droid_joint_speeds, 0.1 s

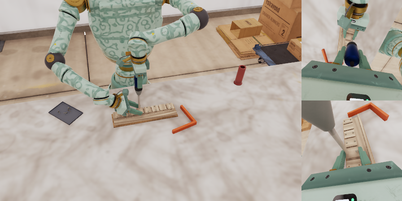R joints 52 31 -72 81 118 -52 123, 472 -22 794, -1 81 -59, 100 1 0, 40. L joints 98 10 -97 90 121 -98 21, 458 -14 954, 0 -2 -100, -100 -1 0, 37. Torso joints 318. Base. Camera 1365 -165 1711, -71 16 -69, 22 98 0

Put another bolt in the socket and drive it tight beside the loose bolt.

[0.00, 0.00, 0.00, 0.00, 0.00, 0.00, 0.00, 1.00, -0.01, -0.01, 0.00, -0.03, 0.00, 0.00, -0.02, 0.75, 0.000, 0.000, 0.000, 0.00]
